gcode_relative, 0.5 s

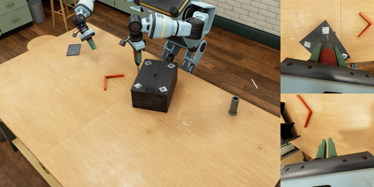R 507 -299 118, 1 59 -81, 25 -79 -57, 7. L 589 234 312, -1 0 -100, -36 -93 0, 36. Base. Camera 1449 1183 1210, -50 -55 -67, -70 71 -6

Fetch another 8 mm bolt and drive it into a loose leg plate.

T1 G91 G1 X-7.3 Y-114.4 Z-11.7 A-17.0 B9.1 C-27.0 S8.6
T2 G91 G1 X6.4 Y19.2 Z-21.1 A0.1 B-0.1 C-7.2 S0.9
